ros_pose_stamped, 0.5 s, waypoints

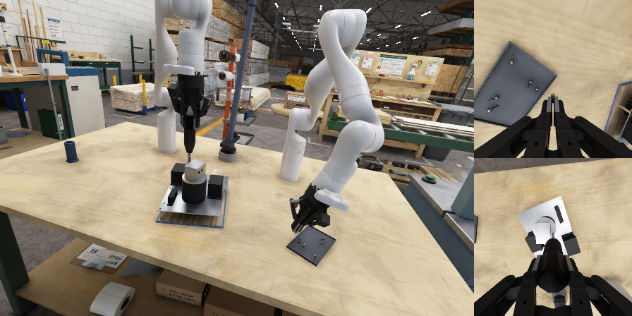R 458 2 308, 0 1 -100, -8 -100 -1, 34. L 502 387 65, 0 -30 -95, 22 -93 30, 2. Camera 1110 328 501, -89 -22 -39, -28 95 10
right_pose: {position: {x: 0.4578, y: 0.0024, z: 0.3079}, orientation: {x: -0.999, y: 0.041, z: 0.001, w: 0.006}}
right_gripper: {position: 0.0341}
left_pose: {position: {x: 0.5022, y: 0.3873, z: 0.0652}, orientation: {x: 0.982, y: 0.111, z: -0.016, w: 0.153}}
left_gripper: {position: 0.0019}

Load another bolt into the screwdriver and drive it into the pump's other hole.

right_pose: {position: {x: 0.4574, y: 0.0016, z: 0.3024}, orientation: {x: -0.999, y: 0.041, z: 0.004, w: 0.006}}
right_gripper: {position: 0.0241}
left_pose: {position: {x: 0.4957, y: 0.3726, z: 0.0699}, orientation: {x: 0.977, y: -0.067, z: 0.015, w: 0.203}}
left_gripper: {position: 0.0000}
